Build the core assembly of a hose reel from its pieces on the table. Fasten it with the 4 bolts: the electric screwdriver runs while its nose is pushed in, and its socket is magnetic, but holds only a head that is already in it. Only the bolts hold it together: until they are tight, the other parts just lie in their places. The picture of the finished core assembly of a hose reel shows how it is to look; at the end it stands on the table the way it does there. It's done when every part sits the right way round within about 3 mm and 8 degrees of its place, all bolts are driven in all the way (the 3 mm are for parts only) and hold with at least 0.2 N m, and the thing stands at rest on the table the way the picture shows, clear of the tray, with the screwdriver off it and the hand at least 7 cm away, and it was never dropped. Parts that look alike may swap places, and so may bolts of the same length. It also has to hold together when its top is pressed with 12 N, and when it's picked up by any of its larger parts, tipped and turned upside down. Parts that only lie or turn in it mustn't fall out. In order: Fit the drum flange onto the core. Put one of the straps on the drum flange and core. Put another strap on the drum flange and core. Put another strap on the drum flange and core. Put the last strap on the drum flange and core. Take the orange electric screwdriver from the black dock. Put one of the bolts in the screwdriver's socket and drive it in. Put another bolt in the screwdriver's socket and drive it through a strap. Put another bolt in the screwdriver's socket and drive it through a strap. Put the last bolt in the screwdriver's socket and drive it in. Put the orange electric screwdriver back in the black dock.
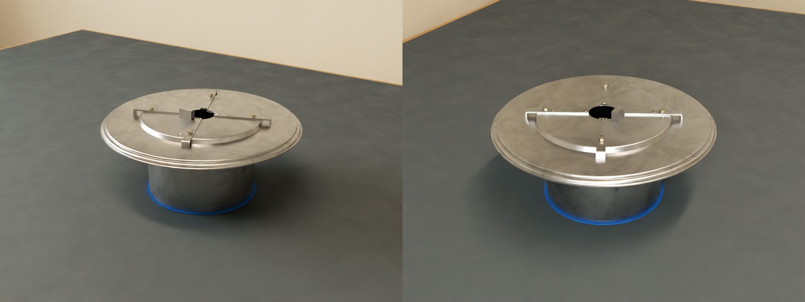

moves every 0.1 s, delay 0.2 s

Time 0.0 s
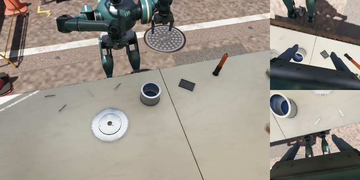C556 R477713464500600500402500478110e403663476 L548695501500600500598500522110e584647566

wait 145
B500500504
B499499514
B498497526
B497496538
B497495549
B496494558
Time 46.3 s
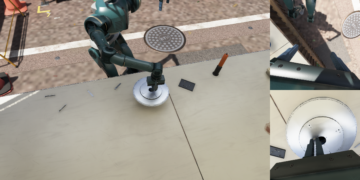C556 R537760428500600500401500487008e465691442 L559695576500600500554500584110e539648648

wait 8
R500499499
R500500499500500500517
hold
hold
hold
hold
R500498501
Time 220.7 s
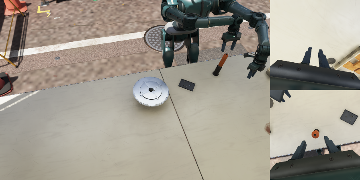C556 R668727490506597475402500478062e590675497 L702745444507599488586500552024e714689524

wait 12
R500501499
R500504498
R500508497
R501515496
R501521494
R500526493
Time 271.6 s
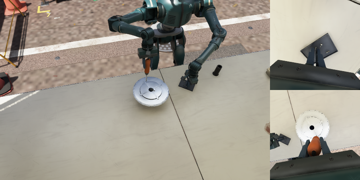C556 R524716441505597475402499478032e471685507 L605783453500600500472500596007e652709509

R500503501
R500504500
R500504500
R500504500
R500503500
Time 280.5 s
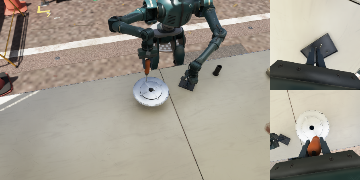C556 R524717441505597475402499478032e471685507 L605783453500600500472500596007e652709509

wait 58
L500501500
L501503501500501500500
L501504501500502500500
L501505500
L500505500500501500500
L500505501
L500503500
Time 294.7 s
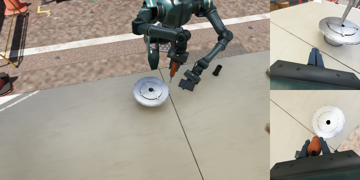C556 R565711431489597480412500548032e510675487 L586763431436551442438510578002e671721518

R528514493498515500500 L494513494492498515500
R523518494499513500500 L494512494493498515500
R516519496499510500500 L497511495494498512500
R510516498499506500500 L499508497495499508500
R505511499 L500504498497499504500
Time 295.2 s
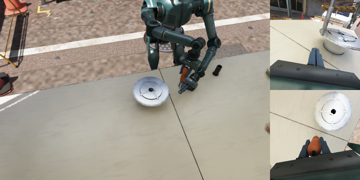C556 R580719426482597482430500571032e532677484 L583770427428522435433501574002e660744527

R502506500
R500503500
L499499501
hold
hold
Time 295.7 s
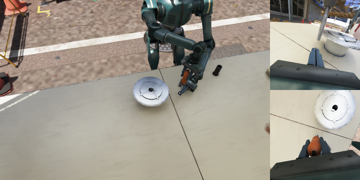C556 R582724426482597482432501573032e535680484 L583771427428516433432500573002e652751531

hold
L500500500
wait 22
L500498500
L500497500
L500495500
L501494500
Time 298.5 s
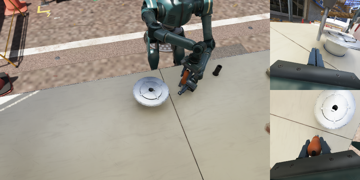C556 R582724426482597482432501573032e535680484 L582771427427516433432500574002e653751531

L501492499
L500492500
L500492500
L500493500
L500494500
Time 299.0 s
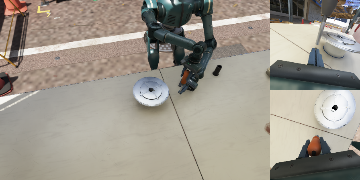C556 R582724426482597482432501573032e535680484 L583767427428517433432500573002e655749530

L500495500
L500495500
L500495500
L500495500
L500495500
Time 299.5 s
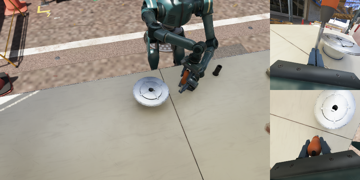C556 R582724426482597482432501573032e535680484 L583765426428517433432500573002e657748529

L499495500499500501500
L500495499
L500495500
hold
L500496500
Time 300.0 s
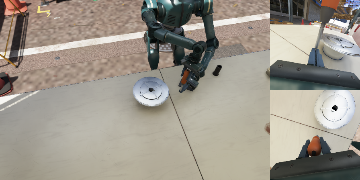C556 R582723426482597482432501573032e535680484 L583764426428517433432500573002e658747529

L500496500
L500496500
hold
hold
L500497500
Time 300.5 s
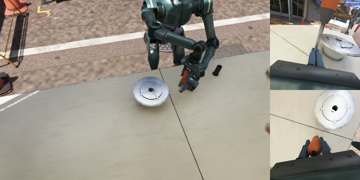C556 R582723426481597482432501573032e535679484 L583763426428517433432500573001e658746529

hold
hold
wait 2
L500500501
L499502501
L499502501
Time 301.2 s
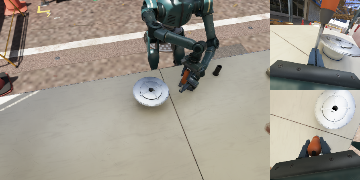C556 R582723426481596481432501573032e535679484 L583763426428517433432500573002e659746529

hold
R500502501501500500500 L500500500
hold
hold
hold
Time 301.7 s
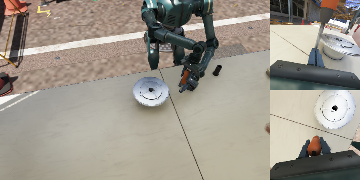C556 R582723426481596482432501573032e535680484 L583764426427516433432500573002e658747529

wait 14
L500499500
L500500500
L499501500499500501500
L499504500
L500507500499500501500
L501510500498500502500
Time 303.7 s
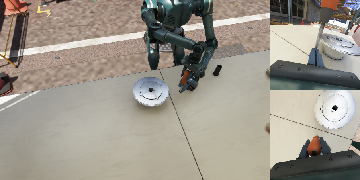C556 R581724426481596482432501573032e535680484 L582764426427515433432500574002e657748530

L500512501
L500512501499500501500
L500509500499500501500
L500507500
L500503500
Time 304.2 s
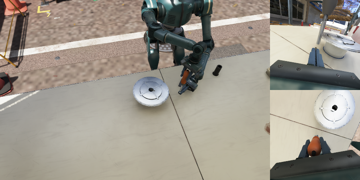C556 R582724426481597483432500573032e535680484 L583769426427512433432500574002e651752532

hold
hold
hold
L500500500
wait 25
L500499501
L500497501
L500495501
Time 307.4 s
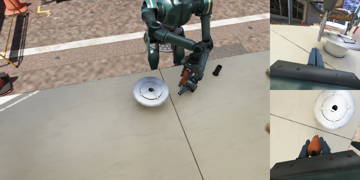C556 R582724426481597482432500573032e535680484 L583770426427511433432500574002e649753533

L500493500
L500493501
L500492501
L500493500
L500493500
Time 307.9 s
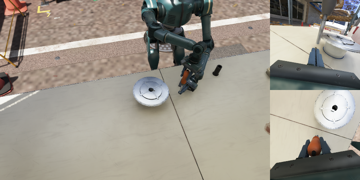C556 R582724426481597482432500573032e535680484 L582768427427511433432500574002e651752532

L500495500
L500496500
L500495501
L500495501
L500496500
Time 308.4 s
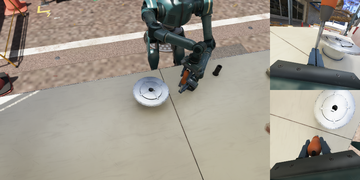C556 R582724426481597482432500573032e535680484 L582765427427511433432500574002e653751532

L500496500
L500496500
L500496500499500501500
hold
L499496500
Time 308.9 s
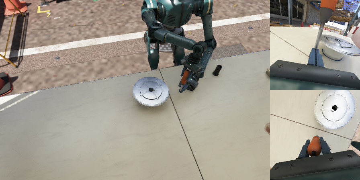C556 R582723426481597483432500573032e535680484 L583764427427512433432500574002e655750531

R500502500
L500496500
L500496500
hold
L500496501
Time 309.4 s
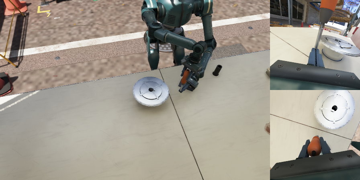C556 R582723426481597482432500573032e535680484 L583763427427511433432500574002e655750531

hold
hold
hold
hold
L500498500
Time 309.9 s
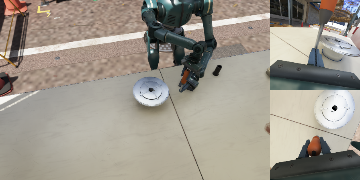C556 R582723426481597482432500573032e535680484 L583763427427511433432500574002e656750531

L500500500
R500503500 L499502501
L500501501
L500500500
hold
hold
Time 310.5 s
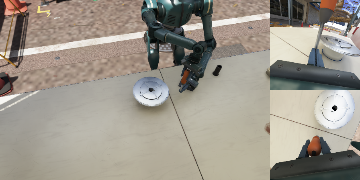C556 R582723426481597483432500573032e535680484 L583763427427511433432500574002e655751532

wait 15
L500499501
hold
L500500500
L500502500
L500505501
L500508501
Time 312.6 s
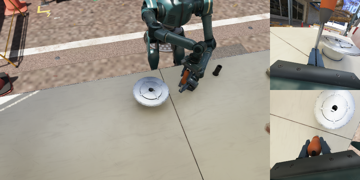C556 R582723426481597482432500573032e535680484 L583764427427511433432500574002e654751532

L499511501
L499512500
L500511500
L500509500
L501506499
